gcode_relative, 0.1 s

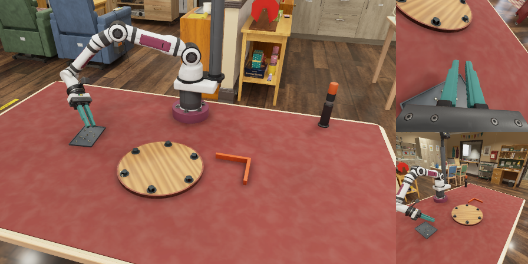R 333 -309 87, 55 64 -54, 83 -47 29, 12. Camera 1225 368 724, -81 -22 -54, -27 96 1

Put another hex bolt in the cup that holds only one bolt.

G91 G1 X2.3 Y-8.4 Z0.0 A2.8 B0.5 C-2.9 S12.0
